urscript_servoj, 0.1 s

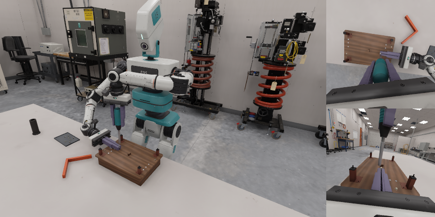R joints 39 33 -69 74 -30 48 -111, 455 32 78, 3 99 -12, 100 -3 1, 2. L joints 97 19 -88 94 -84 93 90, 445 39 228, 2 0 -100, 26 -97 1, 37. Torso joints 363. Base. Camera 1070 628 687, -81 -42 -40, -48 88 4
servoj([0.6808, 0.5711, -1.2051, 1.2980, -0.5201, 0.8424, -1.9339]) # right
rq_move(251) # right
servoj([1.6935, 0.3342, -1.5379, 1.6427, -1.4664, 1.6316, 1.5759]) # left
rq_move(181) # left
set_torso([0.363])
set_base([0.000, 0.000, 0.0000])

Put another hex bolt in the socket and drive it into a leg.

servoj([0.6855, 0.5736, -1.2228, 1.2932, -0.5388, 0.8298, -1.9224]) # right
rq_move(250) # right
servoj([1.7012, 0.3005, -1.5471, 1.6110, -1.4648, 1.6518, 1.5765]) # left
rq_move(255) # left
set_base([0.000, 0.000, -0.0003])
